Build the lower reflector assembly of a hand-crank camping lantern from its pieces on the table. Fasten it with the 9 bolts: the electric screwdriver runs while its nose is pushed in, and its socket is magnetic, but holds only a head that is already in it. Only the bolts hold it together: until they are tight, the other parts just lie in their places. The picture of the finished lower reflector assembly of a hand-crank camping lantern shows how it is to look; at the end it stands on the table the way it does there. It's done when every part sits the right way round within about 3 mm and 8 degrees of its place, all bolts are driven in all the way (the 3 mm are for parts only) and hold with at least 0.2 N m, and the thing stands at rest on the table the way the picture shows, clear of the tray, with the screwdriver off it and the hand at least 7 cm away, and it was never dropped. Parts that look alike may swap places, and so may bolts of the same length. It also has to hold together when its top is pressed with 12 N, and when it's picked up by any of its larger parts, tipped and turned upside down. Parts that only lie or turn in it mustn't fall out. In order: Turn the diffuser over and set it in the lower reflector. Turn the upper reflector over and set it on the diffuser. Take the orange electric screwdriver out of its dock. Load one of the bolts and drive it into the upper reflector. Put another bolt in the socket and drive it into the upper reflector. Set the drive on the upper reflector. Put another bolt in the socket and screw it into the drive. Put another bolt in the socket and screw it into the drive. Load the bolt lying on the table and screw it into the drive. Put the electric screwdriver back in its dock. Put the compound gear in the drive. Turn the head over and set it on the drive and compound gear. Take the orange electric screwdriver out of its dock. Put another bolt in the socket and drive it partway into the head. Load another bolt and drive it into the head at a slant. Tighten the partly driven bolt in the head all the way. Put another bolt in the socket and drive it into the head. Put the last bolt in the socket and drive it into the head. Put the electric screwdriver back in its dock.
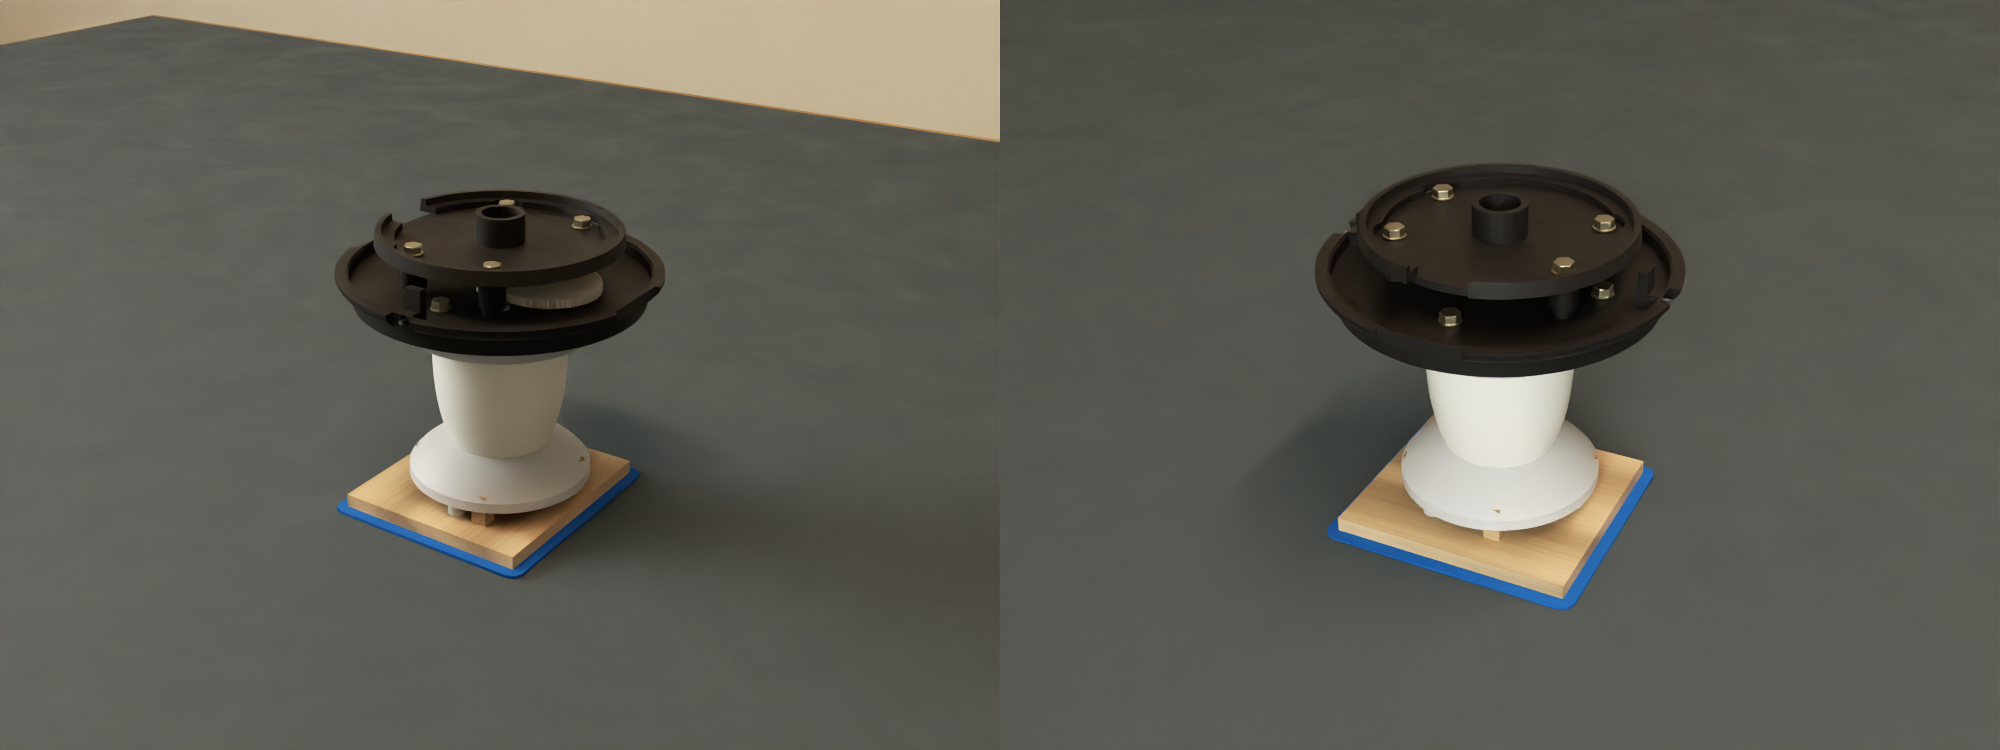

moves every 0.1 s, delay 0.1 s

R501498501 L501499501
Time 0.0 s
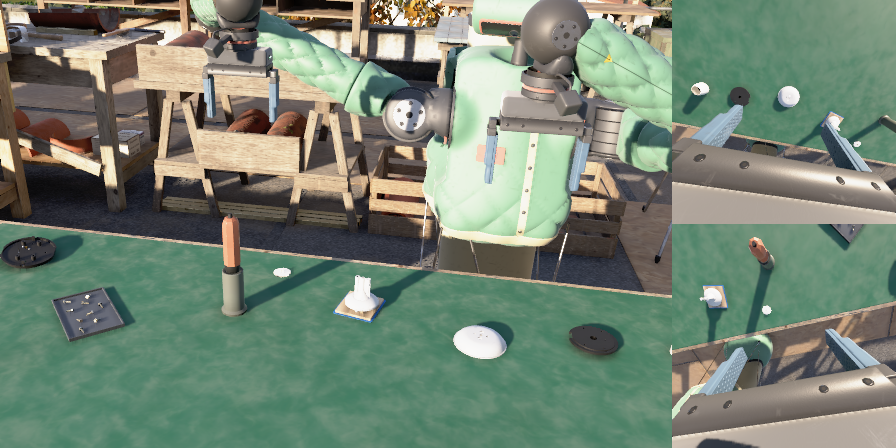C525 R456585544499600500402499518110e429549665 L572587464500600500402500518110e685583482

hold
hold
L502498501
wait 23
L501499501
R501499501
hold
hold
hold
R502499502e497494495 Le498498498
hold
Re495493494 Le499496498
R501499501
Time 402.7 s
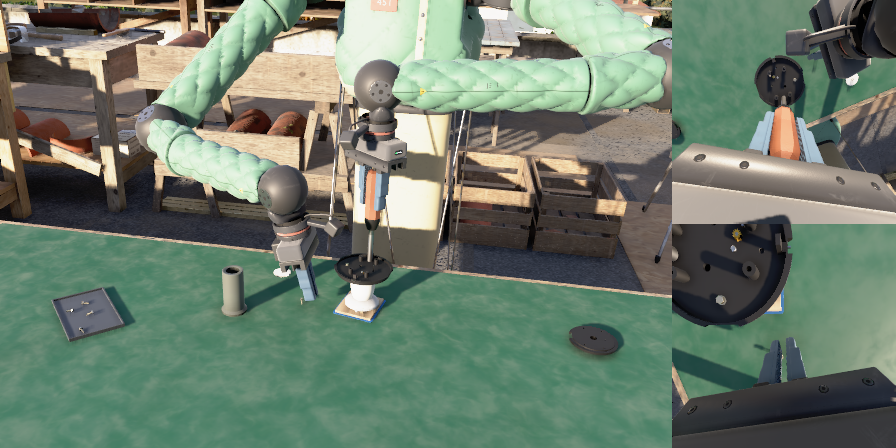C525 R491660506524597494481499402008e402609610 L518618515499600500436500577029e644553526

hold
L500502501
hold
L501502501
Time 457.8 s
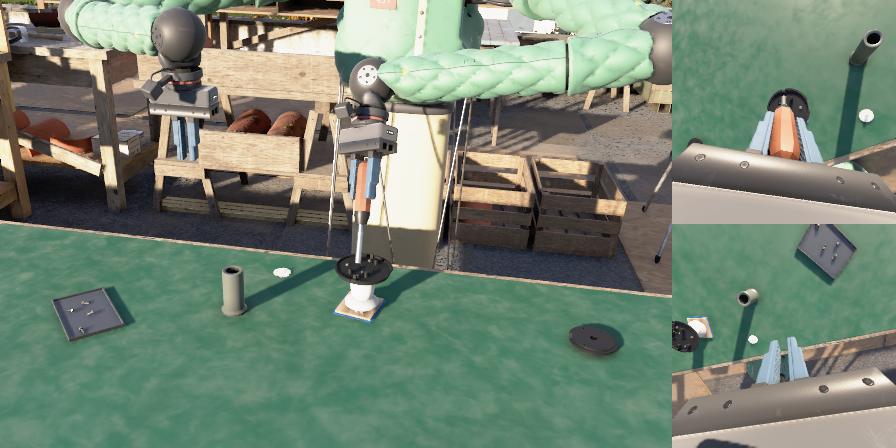C525 R434599525499600500402499518012e361549627 L513615515492586450435534568029e640542523

hold
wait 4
L501497501
hold
hold
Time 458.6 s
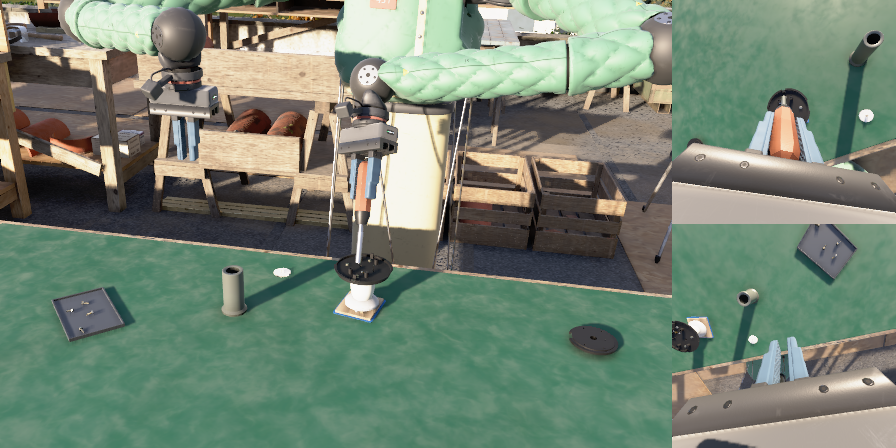C525 R434599525499600500402499518012e361549627 L513615515492586450435534568029e640542523

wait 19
R503500501500500500540 L503498501
R506503503500498500540 L508497499501498500500
R510508505500496500540 L516495497503496501500
R517516508500494500537 L527493494505495502500e525497508
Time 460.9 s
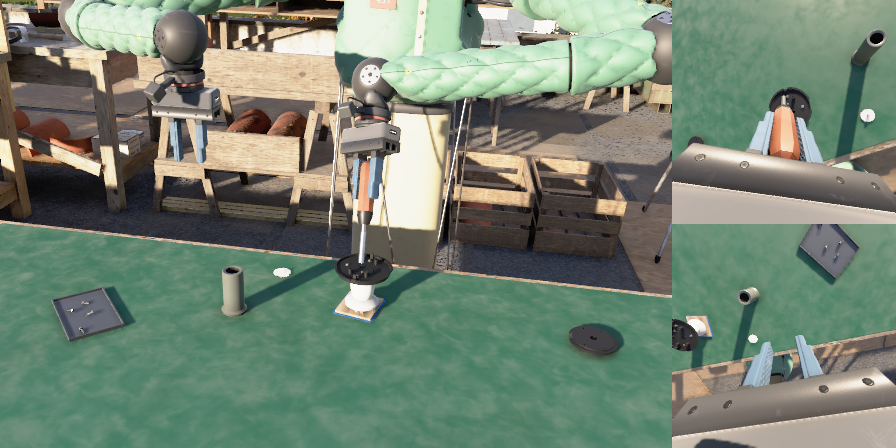C525 R436601526499600501401499515052e361550627 L517614514493587452433532567029e644542524

R524524510500492500500 L536492491506493503500
R528530513500491500500 L542490489507491504500
R531534516500490500500 L546490488509490503500e542495518
R531535516499489500500 L547490489509489503500
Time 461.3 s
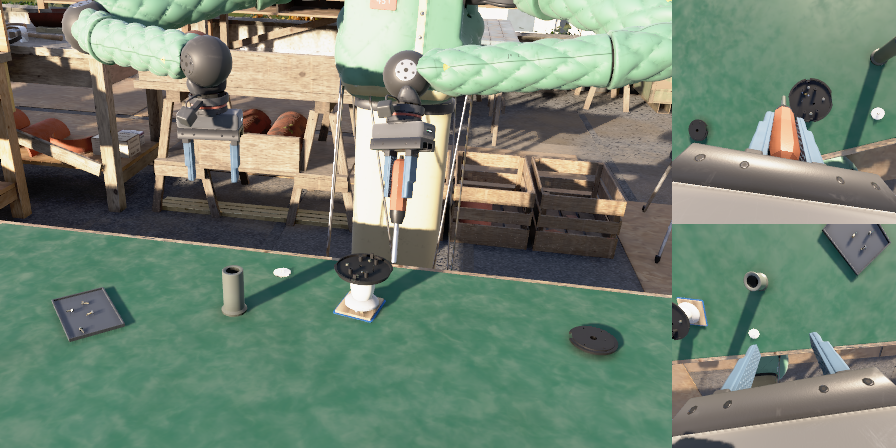C525 R447614531499600501400499501070e364557624 L534611509495592462424521561029e662539531

R529535515499489500500 L547490488509489503500e539494521
R530535514500488500500 L548491488509489502500
R530534514500488500500 L548491488508489502500
R530535515500489500500e513519487 L548490488508489502500e532494522
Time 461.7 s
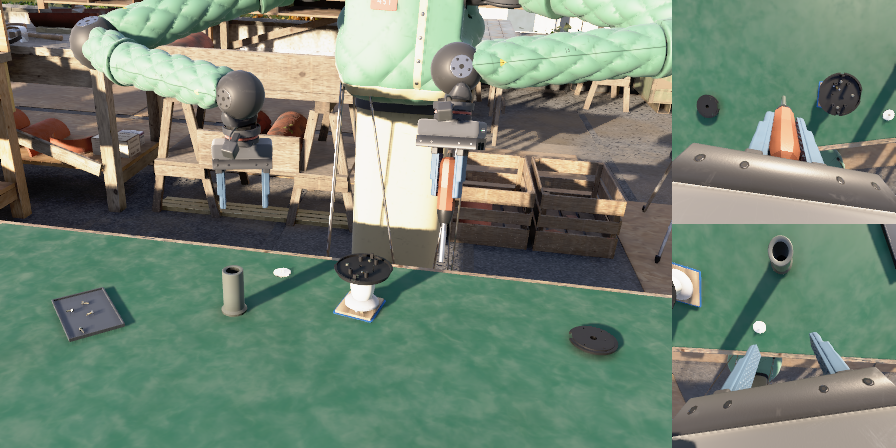C525 R460630536499600500401499484070e368566621 L555608504497596473414511549029e680537541

R529534514500489500500 L549489488509489501500
R526533513500490500500 L548488488509489501500
R522531512500492499500 L547489488508489501500e523494519
R516527510500495499500e511516493 L547489488508488500500
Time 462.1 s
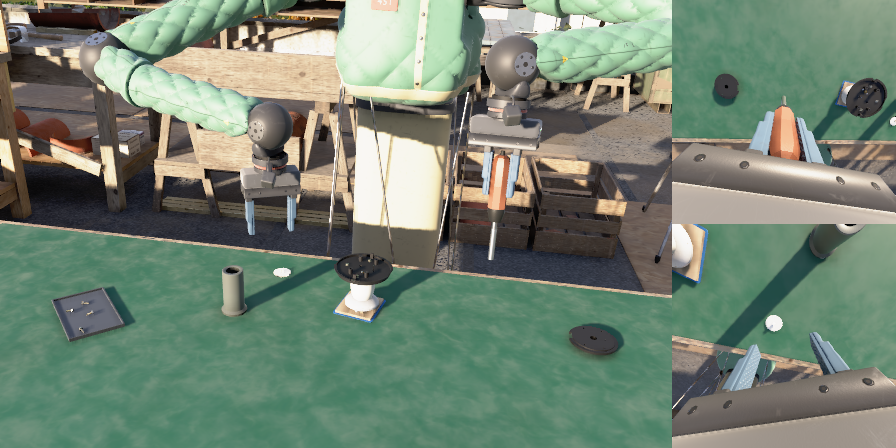C525 R471645541499600500405499470070e373574617 L576604498498599486407503535029e694533552

R511522507500496500500 L545488488509489499500e516495516
R505512503e508504496 L539487489507490499500
R501510503 L532494494506492500500e508501508
R499504502e502507498 L521495496504495500500
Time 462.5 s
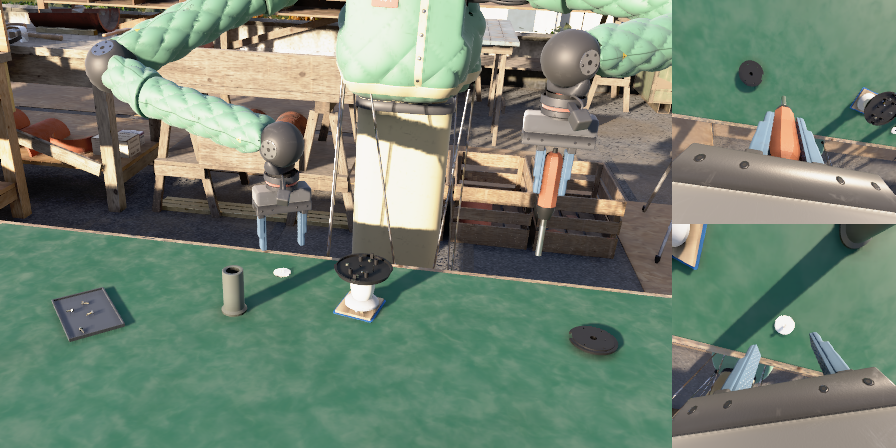C525 R475653543499600500406499466070e375578617 L594602493500600498402500521029e702531560

L511492497502497499500e499498499
R499498501
L500500502
hold
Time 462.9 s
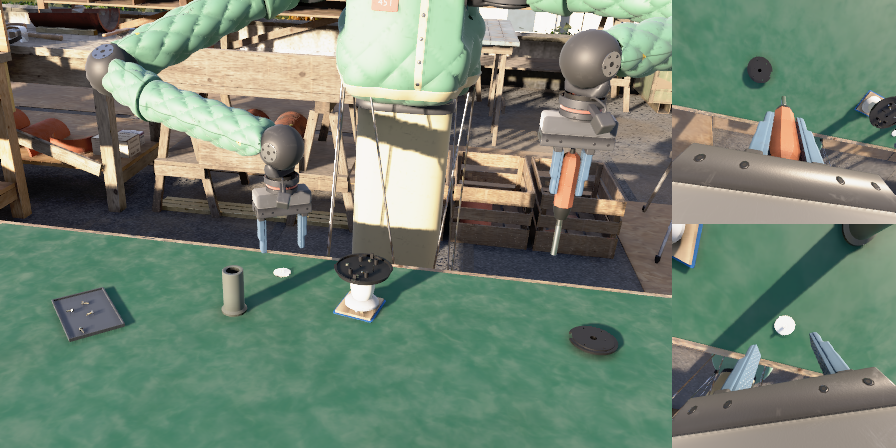C525 R475653543499600500406499466070e375578617 L597600492500600500402500518029e703530561

L500497501
hold
hold
hold
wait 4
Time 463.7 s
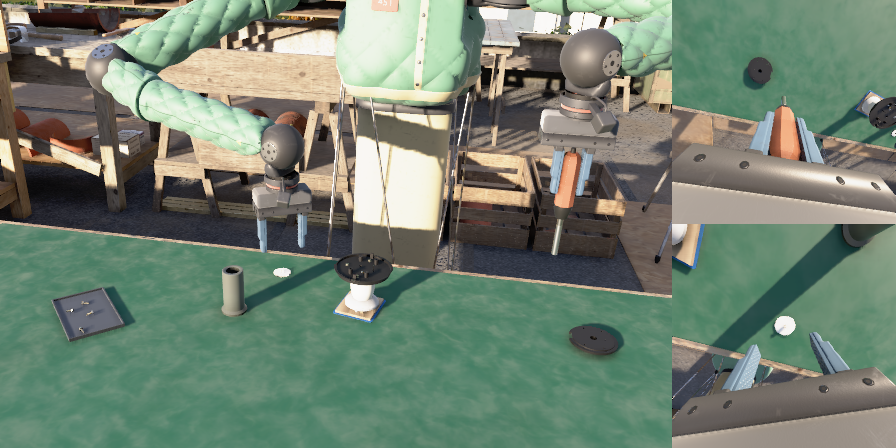C525 R475653543499600500406499466070e375578617 L597600492500600500402500519029e703530561

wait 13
R499500501500500500460
R499506499500500500460
R499514497500500500460
R500521496500500500466
R500523496
